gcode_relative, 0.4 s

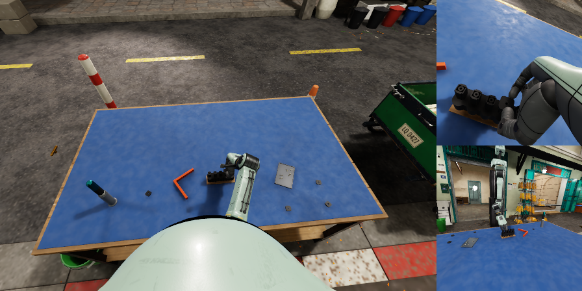R 602 -104 81, -10 27 -96, 99 -9 -13, 11, tips 22 35 129, 24 76 130, 8 54 77, -14 51 69. Base. Camera 104 -7 968, 61 -6 -79, -10 -100 0

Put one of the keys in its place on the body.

G91 G1 X-1.9 Y-1.5 Z-0.1 A1.8 B-1.2 C-0.4 S6.4
